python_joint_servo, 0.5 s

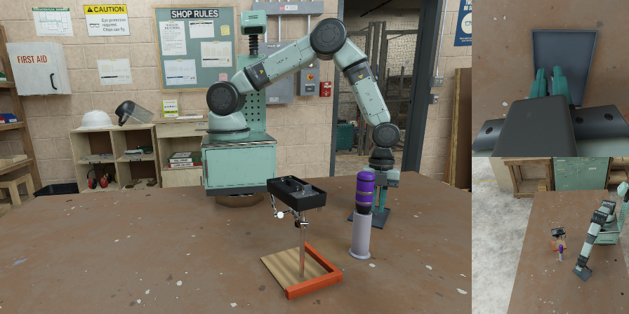R joints -69 59 -7 97 0 25 97, 241 404 39, 9 -6 -99, -53 -85 0, 12. Camera 917 -73 391, -97 7 -24, 8 100 -4
arm.servo_j([-1.202, 1.021, -0.122, 1.699, -0.001, 0.437, 1.695])
arm.gripper.move(0.012)

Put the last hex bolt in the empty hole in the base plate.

arm.servo_j([-1.204, 1.059, -0.123, 1.680, 0.008, 0.421, 1.704])
